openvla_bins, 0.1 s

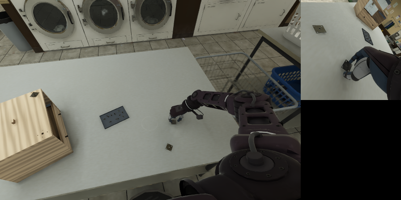R 137 115 796, 1 62 78, -100 5 -3, 18, tips 12 18 104, 13 61 106, 5 36 62, -8 34 55, -18 33 50. Base. Head -26 51. Camera 712, 0 -62 -78

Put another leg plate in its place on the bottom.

128 129 129 128 128 128 57 128 128 128 128 128 128 128 128 128 128 128 128 128 128 128 128 128 128 128 128
